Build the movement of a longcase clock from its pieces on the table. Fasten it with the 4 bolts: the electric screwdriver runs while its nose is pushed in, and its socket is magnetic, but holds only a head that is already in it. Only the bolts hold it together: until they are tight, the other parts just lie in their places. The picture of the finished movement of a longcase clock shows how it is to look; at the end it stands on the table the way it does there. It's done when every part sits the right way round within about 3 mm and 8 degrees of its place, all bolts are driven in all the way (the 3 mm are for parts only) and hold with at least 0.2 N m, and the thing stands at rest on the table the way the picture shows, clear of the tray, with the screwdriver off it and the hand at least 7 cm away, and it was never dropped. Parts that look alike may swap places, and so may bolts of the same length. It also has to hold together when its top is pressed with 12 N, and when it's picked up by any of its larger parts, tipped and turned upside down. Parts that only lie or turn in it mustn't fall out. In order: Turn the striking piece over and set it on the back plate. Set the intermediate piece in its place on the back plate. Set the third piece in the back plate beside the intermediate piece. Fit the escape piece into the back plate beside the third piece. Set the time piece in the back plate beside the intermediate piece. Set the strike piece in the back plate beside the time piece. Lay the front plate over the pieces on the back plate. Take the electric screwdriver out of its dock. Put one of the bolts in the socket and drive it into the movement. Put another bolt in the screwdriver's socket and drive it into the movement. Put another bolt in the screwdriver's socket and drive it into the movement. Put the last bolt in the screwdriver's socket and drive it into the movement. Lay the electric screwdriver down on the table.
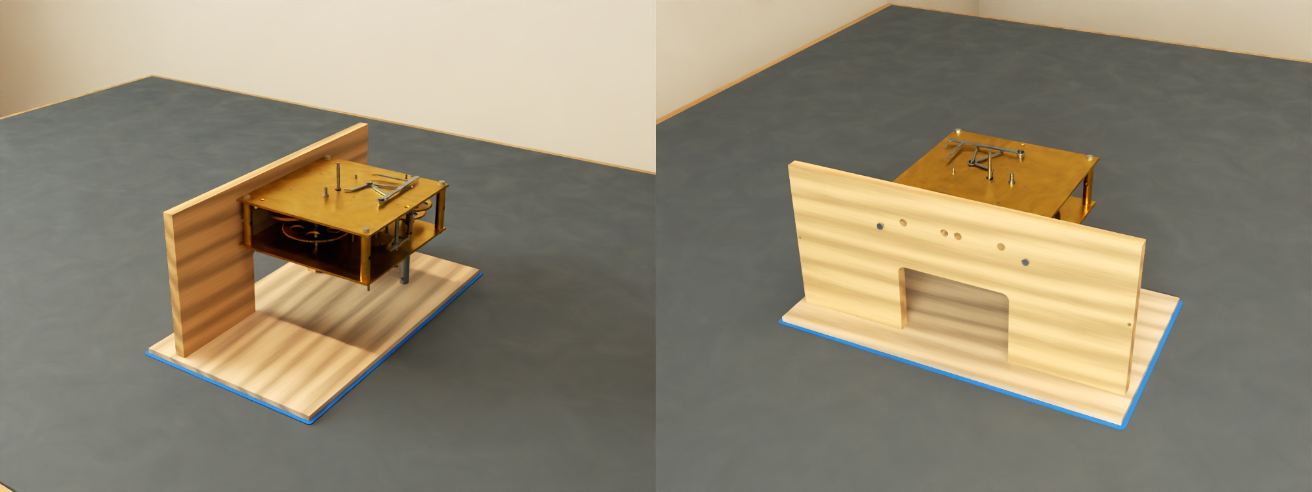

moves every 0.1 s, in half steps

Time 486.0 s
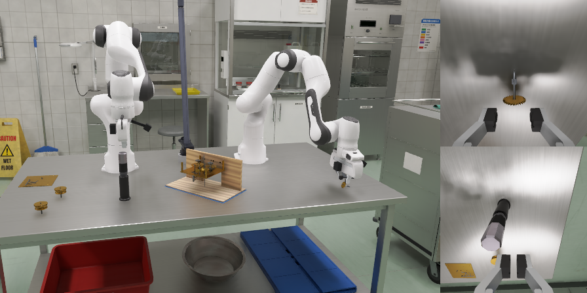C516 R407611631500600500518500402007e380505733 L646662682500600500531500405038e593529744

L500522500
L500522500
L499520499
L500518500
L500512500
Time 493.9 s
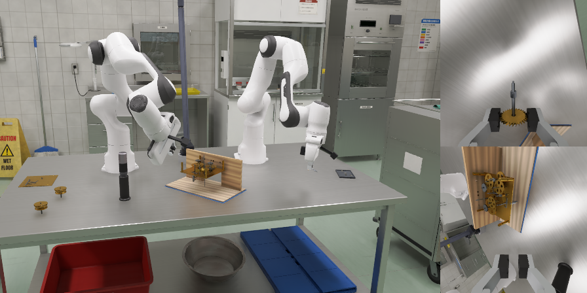C516 R459613628534572560465569437011e386519691 L601642670487599490463486408030e575515753

R610484477559532499500 L402462474487544507500
R607480471562528502500 L402462474487544507500
R604474468564524504500 L403462475486542505500
R603472467565520505500 L402462474486542505500
R594474469562518505500 L399462474484542504500
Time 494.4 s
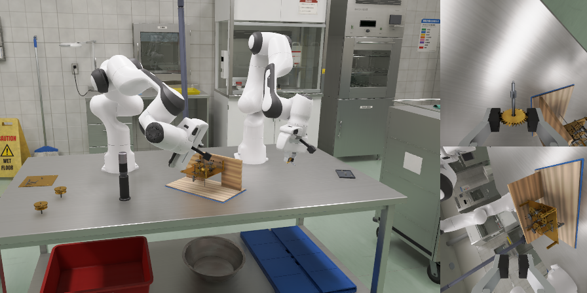C516 R486607620548535581451587491011e394544669 L576633664479597485432474431030e563510757

R587478479556514505500 L399462474484542504500
R571484491541512503500 L400460473486542502500
R546496509523506501500 L402460471484542501500
R522500515 L402458471483542502500
R508502512 L402460474481542504500
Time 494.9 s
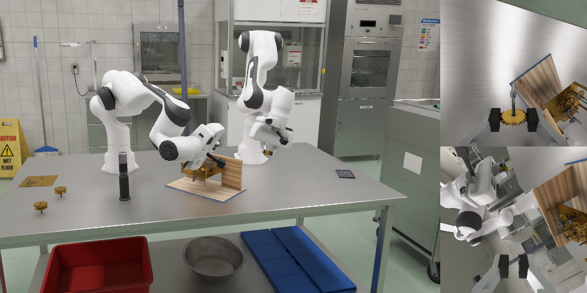C516 R499605620552516584449585515011e401559663 L550623657471594481412466466030e551508760

L403460475480540502500
L403460475480540499500
L400458475480540499500
L402460474480540499500
L402460474479540501500
